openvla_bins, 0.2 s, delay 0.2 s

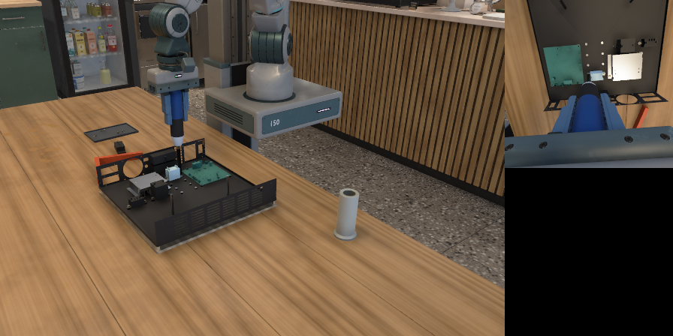R -184 -122 1098, -1 90 43, -79 26 -55, 32. Base. Camera 1304, 0 -90 -43

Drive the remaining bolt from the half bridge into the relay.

128 129 129 128 128 128 52 128 128 128
